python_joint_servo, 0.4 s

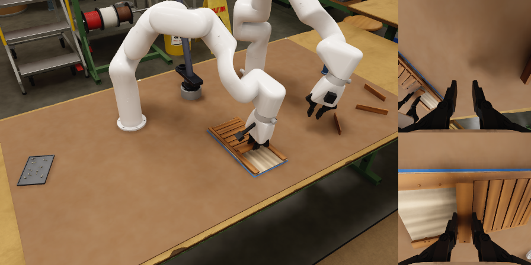R joints 55 36 -23 99 23 61 110, 482 5 53, -22 0 -98, -98 -2 22, 24. L joints 43 17 -46 122 29 59 122, 503 288 102, -15 -23 -96, 59 76 -28, 28. Camera 1213 -668 900, -67 39 -64, 51 86 -1
right.servo_j([0.959, 0.623, -0.399, 1.722, 0.407, 1.069, 1.922])
right.gripper.move(0.024)
left.servo_j([0.756, 0.300, -0.799, 2.137, 0.512, 1.036, 2.127])
left.gripper.move(0.028)

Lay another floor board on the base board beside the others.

right.servo_j([0.959, 0.620, -0.399, 1.725, 0.407, 1.066, 1.920])
right.gripper.move(0.018)
left.servo_j([0.920, 0.148, -0.922, 2.372, 0.186, 0.691, 2.325])
